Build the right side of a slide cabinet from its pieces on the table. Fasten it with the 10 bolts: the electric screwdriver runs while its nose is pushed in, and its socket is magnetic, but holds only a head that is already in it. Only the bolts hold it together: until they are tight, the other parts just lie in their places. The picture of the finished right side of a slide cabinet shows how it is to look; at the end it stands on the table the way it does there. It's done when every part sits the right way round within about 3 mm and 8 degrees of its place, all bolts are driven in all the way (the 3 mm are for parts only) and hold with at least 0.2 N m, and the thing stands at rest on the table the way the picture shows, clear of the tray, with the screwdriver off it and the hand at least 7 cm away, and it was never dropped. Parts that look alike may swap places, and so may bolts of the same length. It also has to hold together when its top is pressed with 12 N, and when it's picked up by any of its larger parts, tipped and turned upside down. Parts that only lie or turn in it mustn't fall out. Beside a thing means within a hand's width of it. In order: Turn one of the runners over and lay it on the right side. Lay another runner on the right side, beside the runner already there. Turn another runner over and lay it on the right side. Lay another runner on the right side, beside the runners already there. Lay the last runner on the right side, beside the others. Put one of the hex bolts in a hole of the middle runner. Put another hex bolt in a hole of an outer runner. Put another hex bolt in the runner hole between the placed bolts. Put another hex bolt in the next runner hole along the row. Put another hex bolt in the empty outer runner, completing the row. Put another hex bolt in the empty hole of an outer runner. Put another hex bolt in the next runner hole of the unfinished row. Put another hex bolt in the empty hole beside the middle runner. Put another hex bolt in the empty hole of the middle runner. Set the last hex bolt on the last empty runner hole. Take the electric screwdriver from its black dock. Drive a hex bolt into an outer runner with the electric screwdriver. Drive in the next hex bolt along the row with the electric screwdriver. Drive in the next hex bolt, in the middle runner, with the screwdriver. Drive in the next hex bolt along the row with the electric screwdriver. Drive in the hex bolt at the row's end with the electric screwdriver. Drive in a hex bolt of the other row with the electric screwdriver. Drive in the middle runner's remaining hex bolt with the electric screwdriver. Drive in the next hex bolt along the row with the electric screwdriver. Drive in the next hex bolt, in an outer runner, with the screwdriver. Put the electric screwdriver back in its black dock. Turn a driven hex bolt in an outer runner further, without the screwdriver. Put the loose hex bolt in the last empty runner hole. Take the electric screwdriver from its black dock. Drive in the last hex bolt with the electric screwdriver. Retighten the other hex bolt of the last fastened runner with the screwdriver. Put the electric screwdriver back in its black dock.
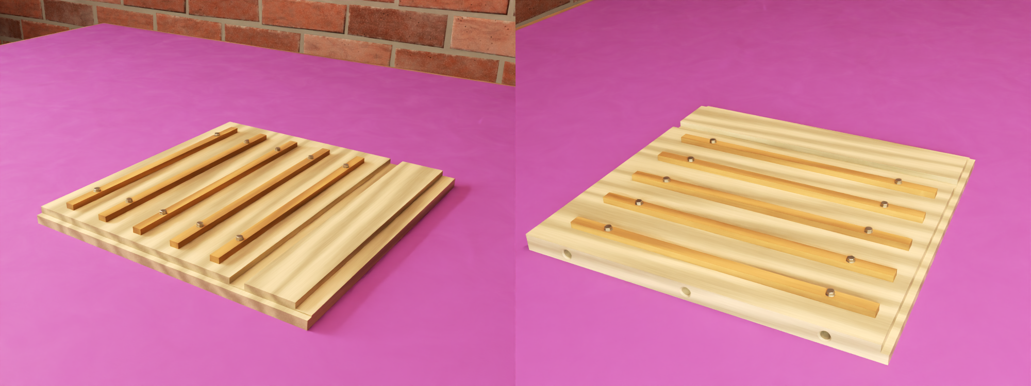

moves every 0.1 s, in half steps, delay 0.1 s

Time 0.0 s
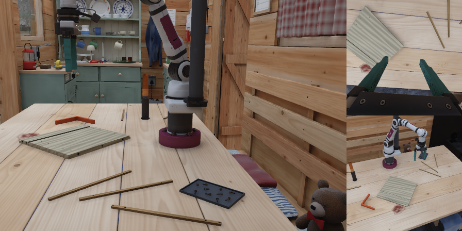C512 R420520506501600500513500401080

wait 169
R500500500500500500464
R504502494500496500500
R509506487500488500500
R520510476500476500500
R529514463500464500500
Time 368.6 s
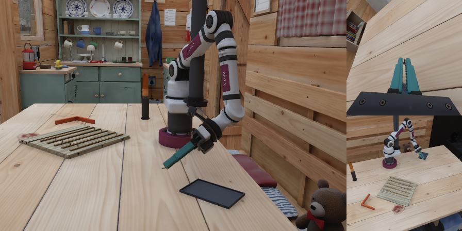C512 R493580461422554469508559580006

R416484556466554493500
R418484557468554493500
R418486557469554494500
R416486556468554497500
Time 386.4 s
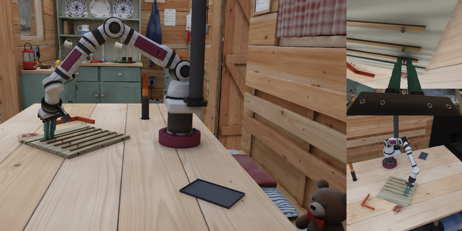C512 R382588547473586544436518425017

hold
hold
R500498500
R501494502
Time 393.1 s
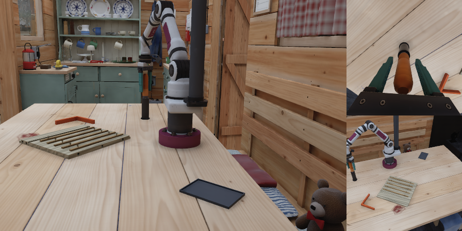C512 R466558660501600500445501417052

R500500500500500500462
hold
hold
hold
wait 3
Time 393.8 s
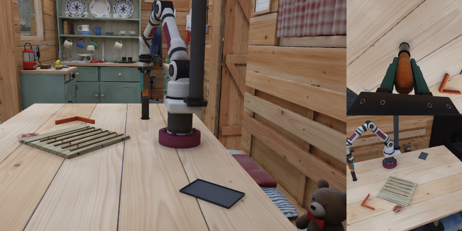C512 R466558660501600501445501417030

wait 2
R499498498
R499494498
R499488498
R499472498
R500454500
R498436501
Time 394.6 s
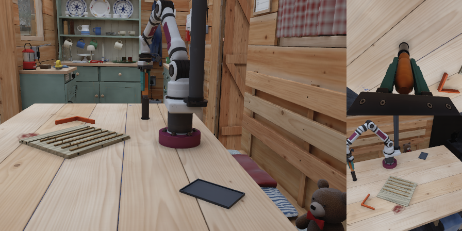C512 R465555660501600500445501417030

R498426501
R498418501
R497414499
R493418494
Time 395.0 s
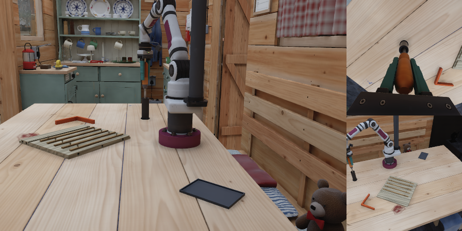C512 R465541660501600500445501417030

R487430486
R474448468
R460466450
R447484436
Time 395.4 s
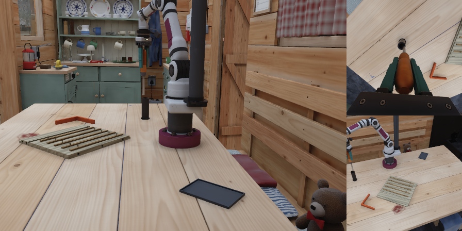C512 R462526657501600500445501417030

R440496426
R436502422
R433506421
R433510421
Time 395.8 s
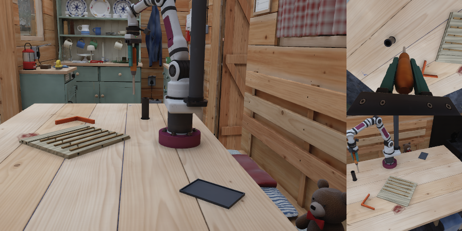C512 R451525642502600501445502417030

R433516421
R435520420
R433524421
R436528422
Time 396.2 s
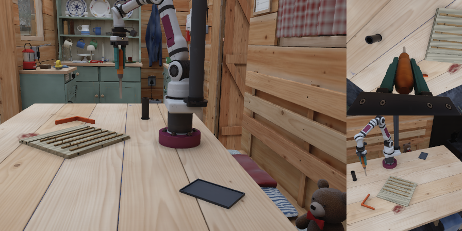C512 R437528626502600501445502417030

R436530422
R438532421
R438532421
R438534423
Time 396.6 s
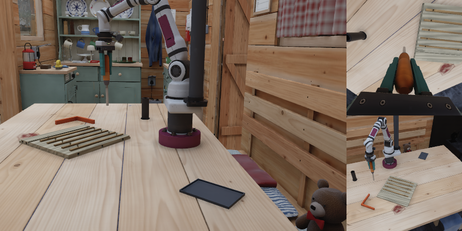C512 R424534610502600501445502417030

R440534426
R445536433497500503500
R454538442
R468536459
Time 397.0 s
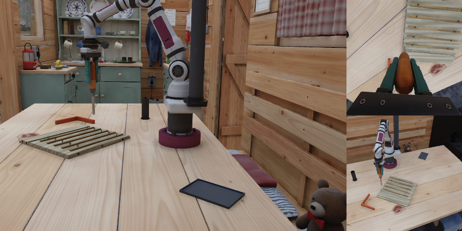C512 R412541594502600501445501417030

R481530473
R492522486
R496514495
hold
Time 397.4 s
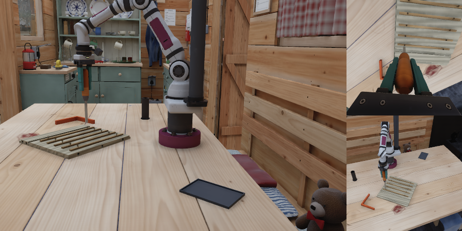C512 R407548588501600500445500417030

hold
hold
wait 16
R504502498
R507504497
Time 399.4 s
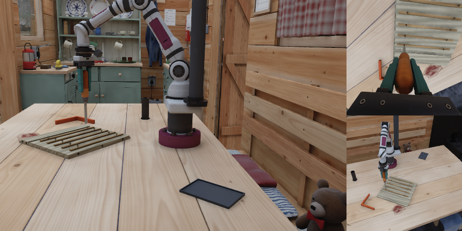C512 R407549588501600500445500417030

R507504497
R507504497
R506506495
R505506496
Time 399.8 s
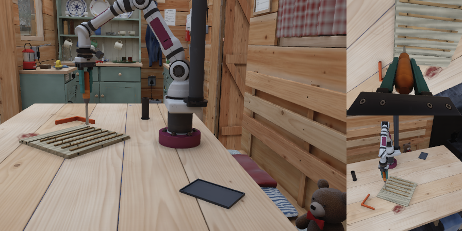C512 R409550587501600500444500417030

R502504499
R500504500
R500504500
hold
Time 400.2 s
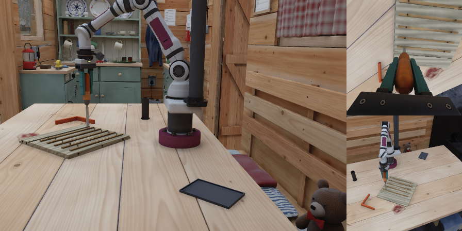C512 R409552587501600500445500417030

R500502500
hold
R499504498
R500506500
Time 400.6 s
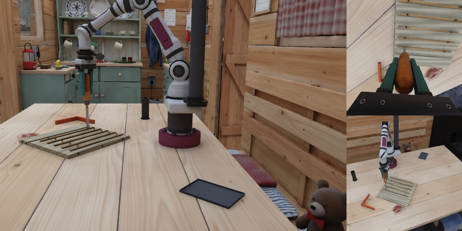C512 R409552587500600500445500417030

R500508500
R500508500
R500508500
hold
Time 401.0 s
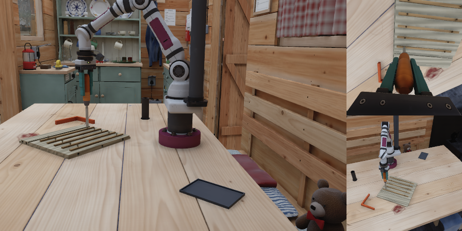C512 R409553587500600500445500417030

hold
R500502500
R500498500
R500498500
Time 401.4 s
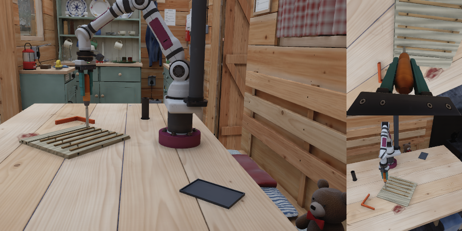C512 R409553587501600500445500417030

R500498500
hold
hold
hold
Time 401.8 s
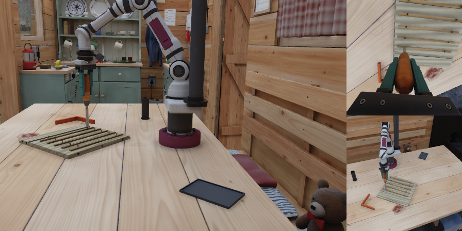C512 R409553587501600500445500417030

hold
hold
hold
hold
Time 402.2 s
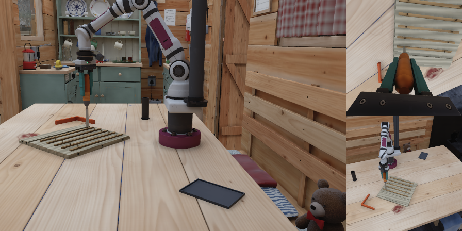C512 R409553587501600500445500417030

hold
R500502500
R500504500
R500506500
hold
R500506500
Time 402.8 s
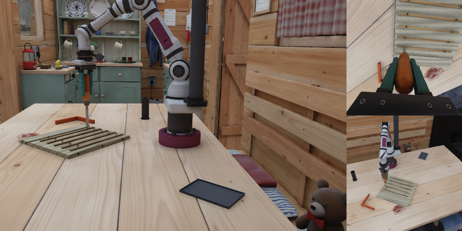C512 R409553587501600500445500417030

R500508500
hold
hold
R500506500
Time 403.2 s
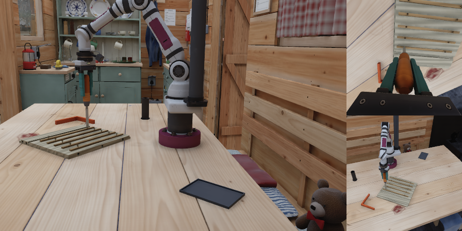C512 R409553587501600500445500417030

hold
hold
hold
hold
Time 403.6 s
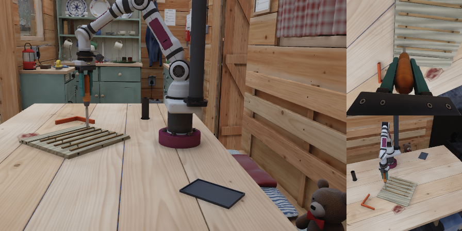C512 R409553587501600500445500417030

R500506500
hold
R500506500
hold
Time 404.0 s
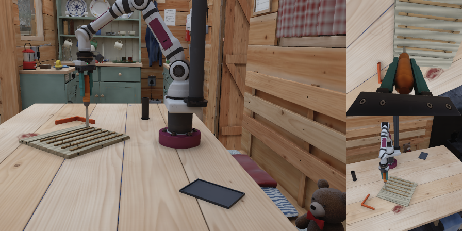C512 R409554587501600500445500417030

R500506500
hold
R500506500
hold
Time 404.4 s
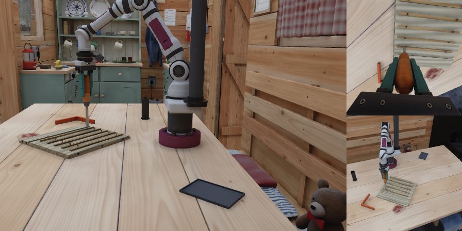C512 R409554587501600500445500417030

hold
hold
hold
hold
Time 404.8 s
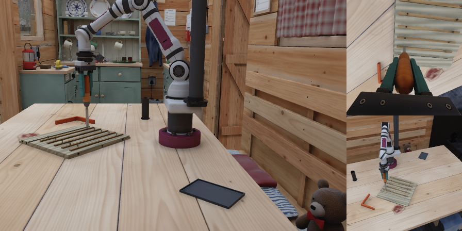C512 R409554587501600500445500417030

R500506500
hold
hold
hold
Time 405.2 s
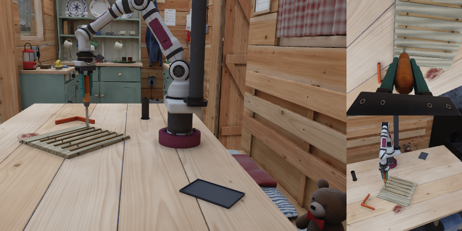C512 R409554587501600500445500417030

R502506499
hold
hold
hold
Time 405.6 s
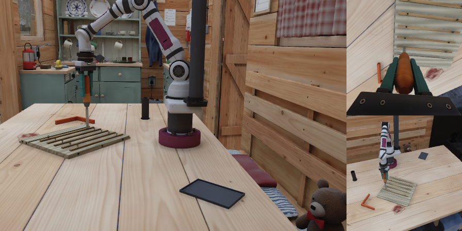C512 R409554587501600500445500417030

R500506500
hold
R500506500
hold
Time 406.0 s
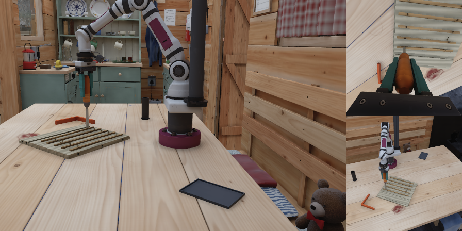C512 R409554587501600500445500417030

hold
R500506500
hold
hold
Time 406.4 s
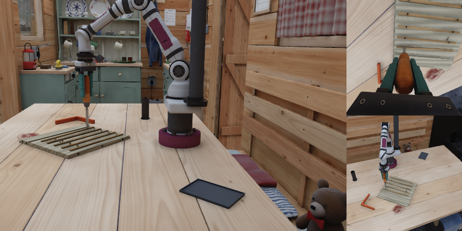C512 R409554587501600500445500417030

hold
hold
R500506500
hold
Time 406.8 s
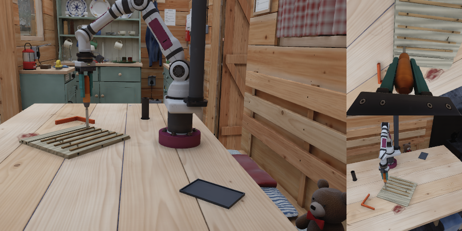C512 R409554587501600499445500417030

hold
R500506500
hold
hold
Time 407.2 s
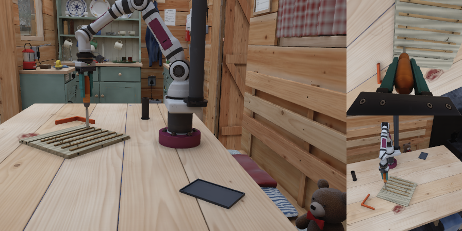C512 R409555587501600499446500416030

hold
hold
hold
hold
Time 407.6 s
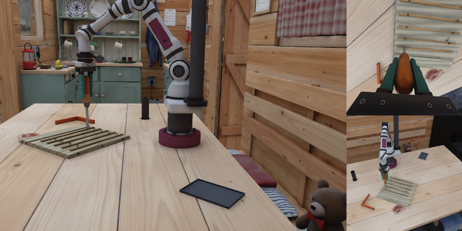C512 R409555587501600499446500416030

hold
hold
hold
hold
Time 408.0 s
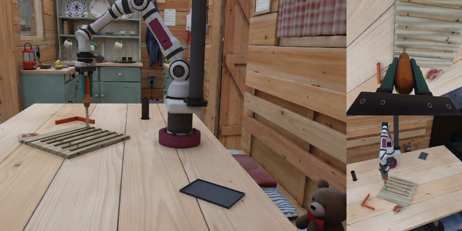C512 R409555587501600499445500417030

hold
hold
hold
hold
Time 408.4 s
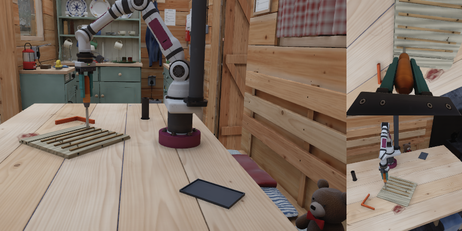C512 R409555587501600499445500417030

hold
hold
R500502500
R502498499
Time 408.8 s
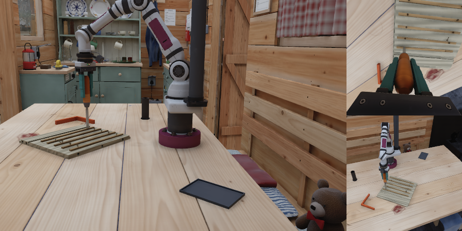C512 R409555587501600499445500417030

R502496499
R500496500
R500494500
R500492500
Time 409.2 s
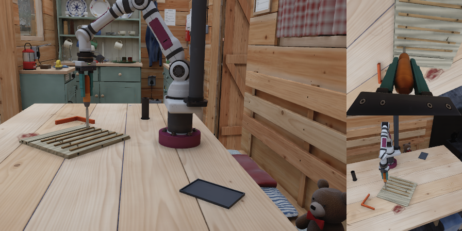C512 R409554587501600500445500417030

R499492498
R499492498
R500492500
R500492500
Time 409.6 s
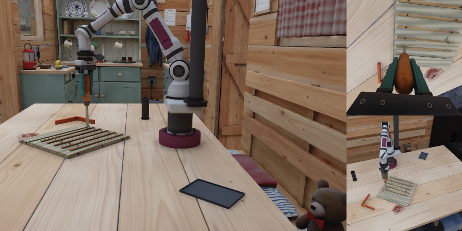C512 R409553587501600500445500417030

R500490500
R503486497
R511484491
R519486485
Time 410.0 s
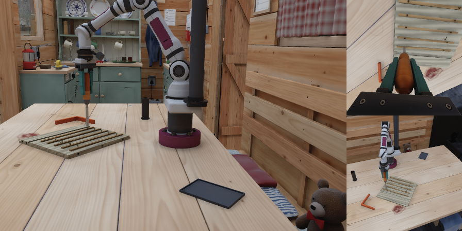C512 R409551586501600500445500417030

R525490482
R527492481
R522496486
R514500492
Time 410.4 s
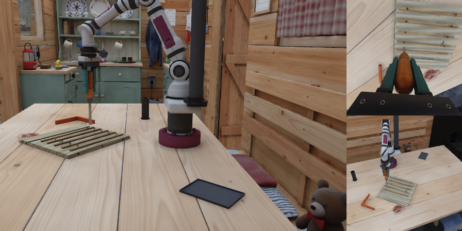C512 R414549583500600500445500417030

hold
hold
hold
hold
hold
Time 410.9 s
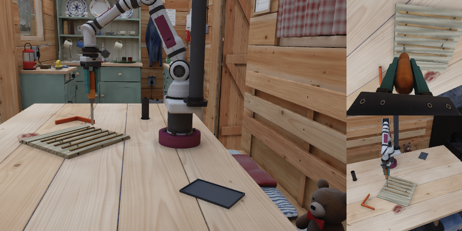C512 R416549582501600500445500417030

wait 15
R502500499
R505502496
R506504495
R507506497
R509506496
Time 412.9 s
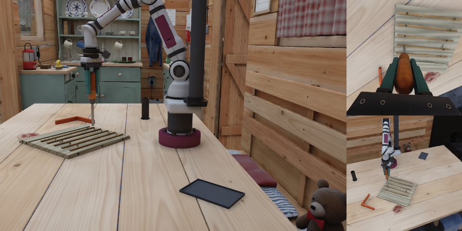C512 R417550581501600500445500417030

R507506497
R504504498
R500504500
R500504500
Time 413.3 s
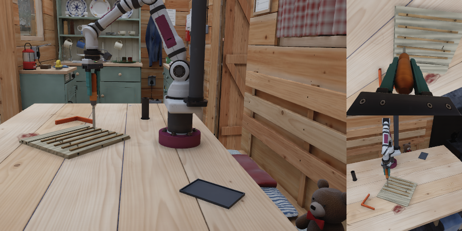C512 R418551581501600500445500417030

R500504500
R501502502
R501502502
R501504502
